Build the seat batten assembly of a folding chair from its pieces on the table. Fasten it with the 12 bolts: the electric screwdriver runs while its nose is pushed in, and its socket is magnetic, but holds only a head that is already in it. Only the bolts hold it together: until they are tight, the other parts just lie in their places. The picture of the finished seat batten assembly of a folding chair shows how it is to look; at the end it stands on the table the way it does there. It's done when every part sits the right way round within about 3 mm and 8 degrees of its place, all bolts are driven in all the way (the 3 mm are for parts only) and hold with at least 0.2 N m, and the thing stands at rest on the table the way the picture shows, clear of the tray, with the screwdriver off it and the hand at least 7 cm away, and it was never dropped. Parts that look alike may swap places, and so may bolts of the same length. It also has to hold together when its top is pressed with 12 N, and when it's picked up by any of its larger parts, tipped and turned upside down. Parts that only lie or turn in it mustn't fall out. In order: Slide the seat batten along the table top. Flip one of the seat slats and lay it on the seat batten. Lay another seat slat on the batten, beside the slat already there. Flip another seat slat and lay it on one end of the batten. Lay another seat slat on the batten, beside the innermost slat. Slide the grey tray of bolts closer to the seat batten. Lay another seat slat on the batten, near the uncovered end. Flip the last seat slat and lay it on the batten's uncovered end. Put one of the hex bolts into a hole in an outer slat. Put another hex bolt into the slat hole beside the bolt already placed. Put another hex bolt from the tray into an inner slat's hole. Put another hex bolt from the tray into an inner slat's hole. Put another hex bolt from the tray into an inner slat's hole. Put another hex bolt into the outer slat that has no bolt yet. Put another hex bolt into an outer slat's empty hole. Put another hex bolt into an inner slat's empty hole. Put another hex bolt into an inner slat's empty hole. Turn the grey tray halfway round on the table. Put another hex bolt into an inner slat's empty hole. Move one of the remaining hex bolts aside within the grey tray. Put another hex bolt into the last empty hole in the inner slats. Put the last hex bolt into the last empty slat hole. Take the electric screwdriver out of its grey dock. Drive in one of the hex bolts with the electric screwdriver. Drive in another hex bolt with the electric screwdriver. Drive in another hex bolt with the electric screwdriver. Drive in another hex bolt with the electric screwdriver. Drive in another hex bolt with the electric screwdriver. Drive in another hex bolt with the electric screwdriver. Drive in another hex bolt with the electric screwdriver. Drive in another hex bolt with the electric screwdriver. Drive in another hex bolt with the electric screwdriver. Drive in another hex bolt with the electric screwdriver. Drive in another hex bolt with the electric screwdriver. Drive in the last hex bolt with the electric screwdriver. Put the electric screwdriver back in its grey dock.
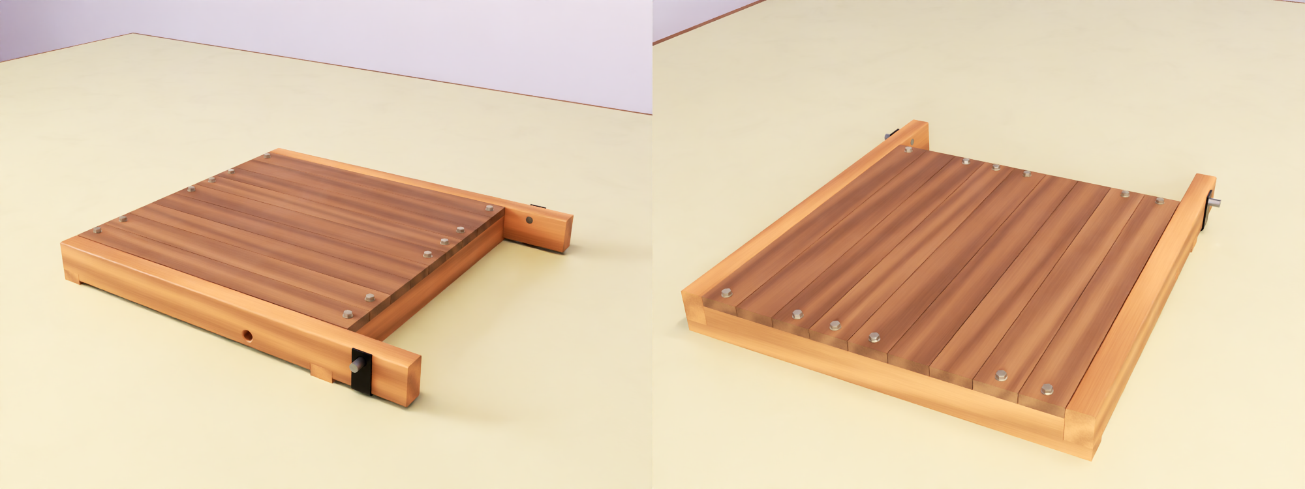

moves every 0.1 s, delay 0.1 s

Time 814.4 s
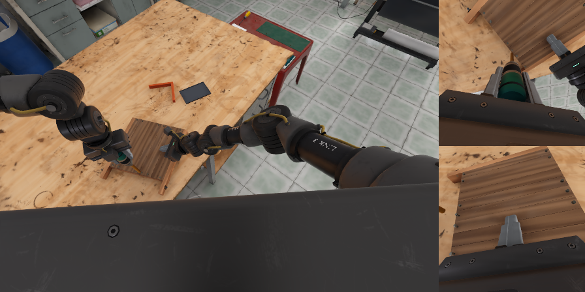C565 R435690336425563520526500596000e536607311 L418650308500600499592500540035e363562296

hold
L499501503
L498504505
L498505505
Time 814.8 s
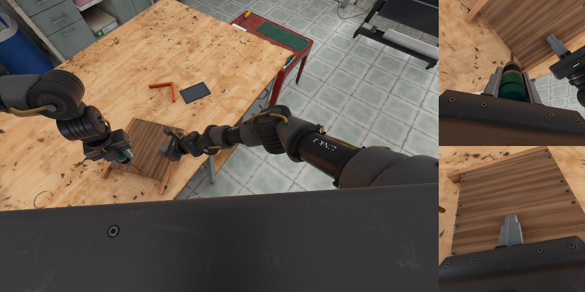C565 R435690336425563520526500596000e536607311 L418650309500600499592500540035e363563296

L499505503
L499505501
L499505501
L499505501
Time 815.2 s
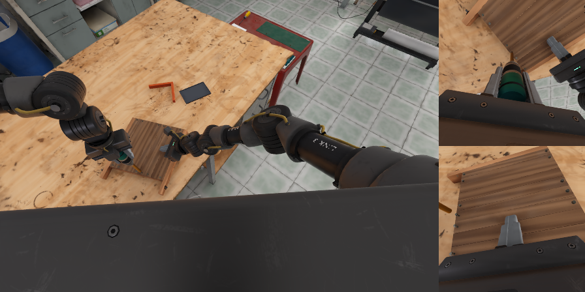C565 R435690336425563520526500596000e536607311 L418653310500600499592500540035e363564296

L500505501
L500505500
L500505501
L500505501
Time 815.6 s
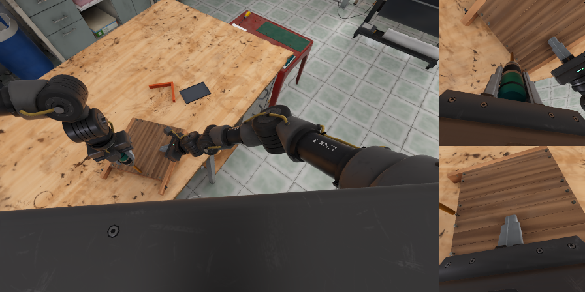C565 R435690336425563520526500596000e536607311 L418655310500600499592500540035e363566296

L500505501
L500505501
L500505501
hold
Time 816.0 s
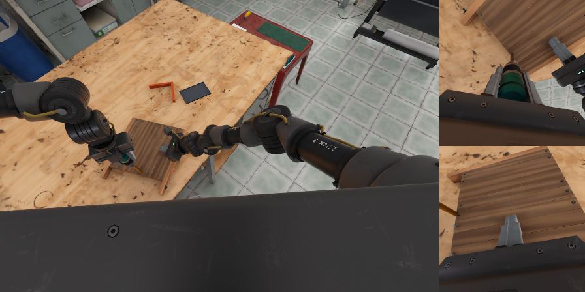C565 R435690336425563520526500596000e535607311 L418657310500600499592500540035e363567296

L499504500
L499504500
hold
hold
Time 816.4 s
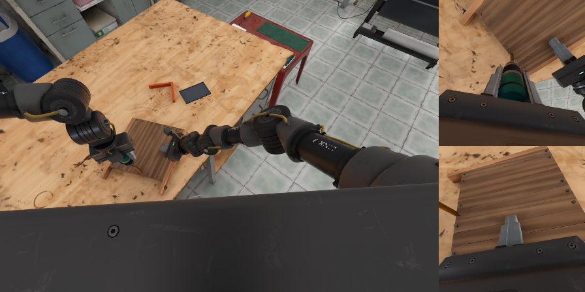C565 R435690336425563520526500596000e535607311 L417657310500600499592500540035e363567296

L500504500
hold
L499504500
L499504500
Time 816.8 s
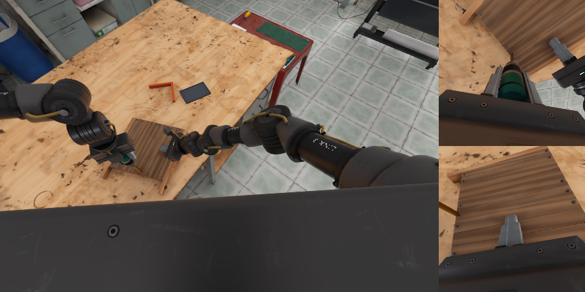C565 R435690336425563520526500596000e535607311 L418657310500600499592500540035e363567296

hold
L500504501
hold
L499504500
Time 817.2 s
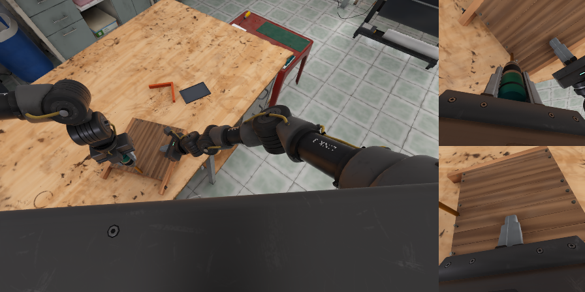C565 R435690336425563520526500596000e535607311 L418658310500600499592500540035e363567296

L499504500
hold
hold
L499505501
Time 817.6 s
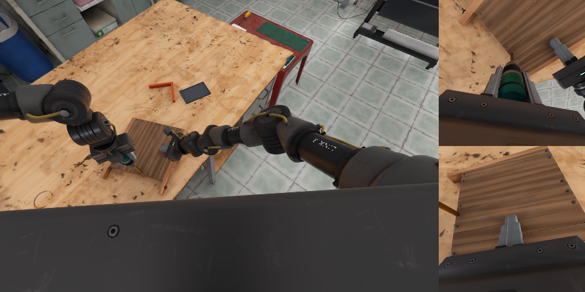C565 R435690336425563520526500596000e535607311 L417658310500600499592500540035e363568296

hold
hold
L500504500
hold
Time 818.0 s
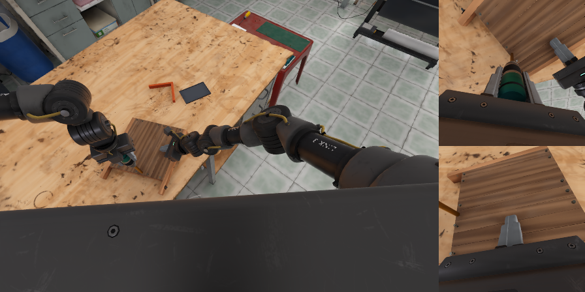C565 R435690336425563520526500596000e535607311 L417658310500600499592500540035e363568296

hold
L499505500
hold
hold
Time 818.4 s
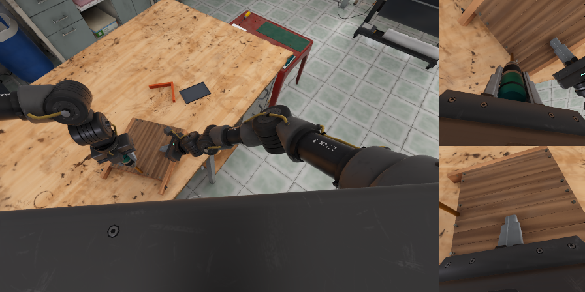C565 R435690336425563520526500596000e535607311 L417658310500600499592500540035e363568296

hold
hold
hold
hold
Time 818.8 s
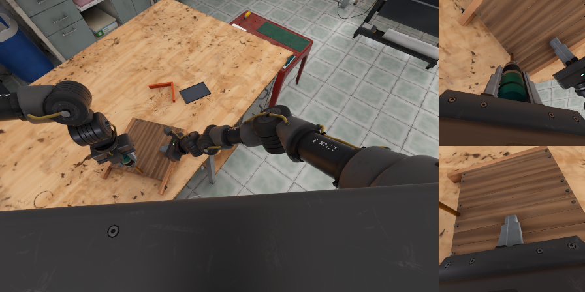C565 R435690336425563520526500596000e535607311 L417659310500600499592500540035e363568296

L499505501
hold
hold
hold
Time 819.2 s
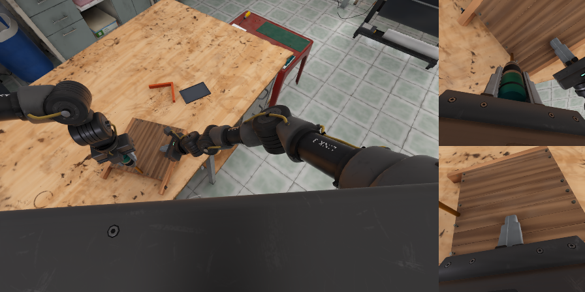C565 R435690336425563520526500596000e535607311 L417659310500600499592500540035e363568296

hold
L500505500
hold
hold
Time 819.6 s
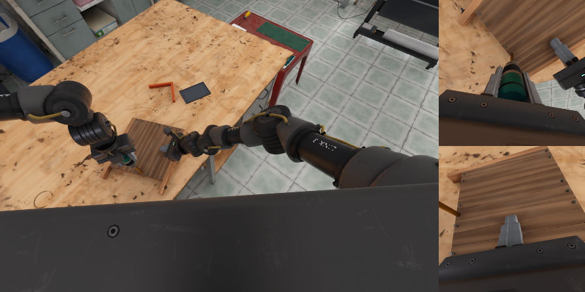C565 R435690336425563520526500596000e535607311 L418659310500600499592500540035e363568296

hold
hold
hold
L499505500
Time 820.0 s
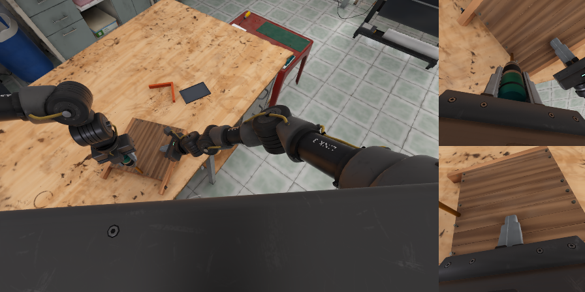C565 R435690336425563520526500596000e535607311 L418659310500600499592501540035e363568296

hold
hold
hold
hold
hold
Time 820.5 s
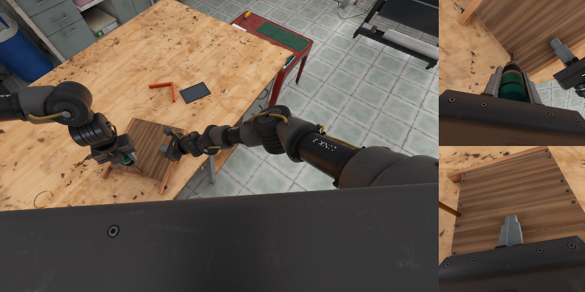C565 R435690336425563520526500596000e535607311 L417659310500600499592500540035e363568296

hold
hold
hold
Le498542481
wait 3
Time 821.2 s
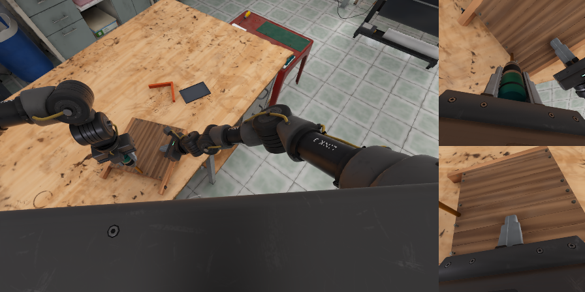C565 R435689336425563520526500596000e536606312 L417658310500600499592501539035e363578291

hold
hold
hold
hold
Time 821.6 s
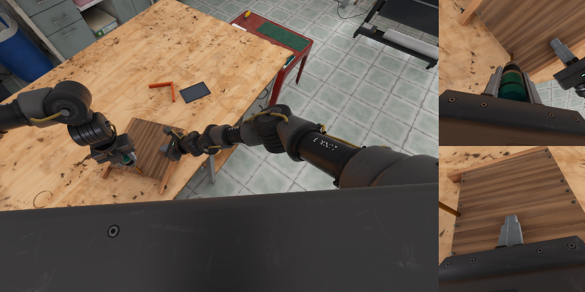C565 R435689336425563520526500596000e536606312 L417658310500600499592500540035e363578291

L499504501
L500502500
L501498500e500492503
L503492499e500485507
L507487497e502481511
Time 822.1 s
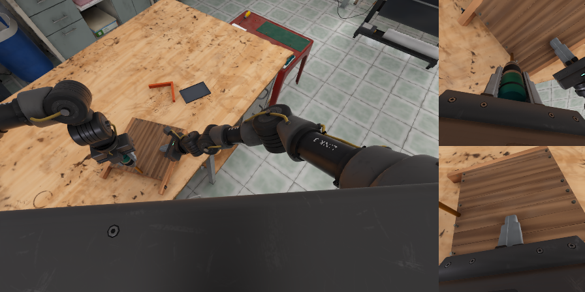C565 R435690336425563520526500596000e536607311 L418658310500600499592501540035e363575293

L513483495e505480515
L515483496e509480517
L514486496e511481518
L511490497e509484514
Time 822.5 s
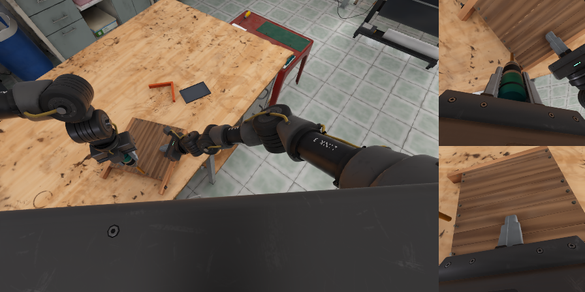C565 R435690336425563520526500596000e536607311 L423652308500600499592500540035e366567299

L505494499
hold
hold
hold
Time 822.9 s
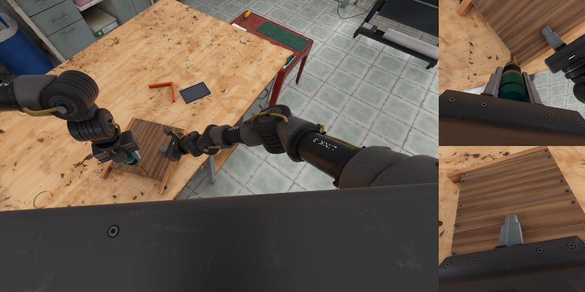C565 R435690336425563520526500596000e536607311 L425649307500600499592500540035e368565301

hold
L500500501
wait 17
L499500501
L498503503
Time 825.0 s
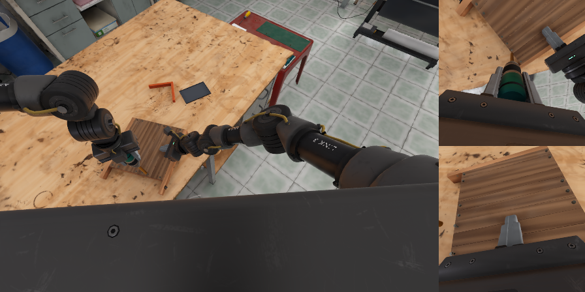C565 R435690336425563520526500596000e536607311 L425650307500600499592500540035e368565301

L497505504
L497505504
L498505502
L499505501
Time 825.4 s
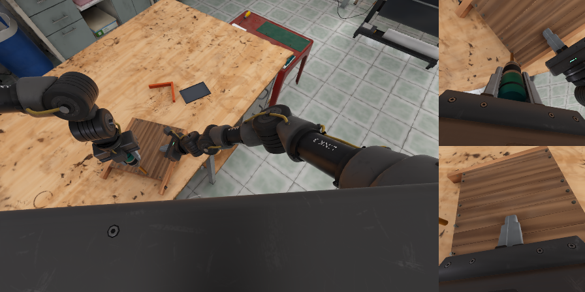C565 R435690336425563520526500596000e536607311 L424651308500600499592500540035e367566300

L500505501
L500505501
L500505501
L500505501
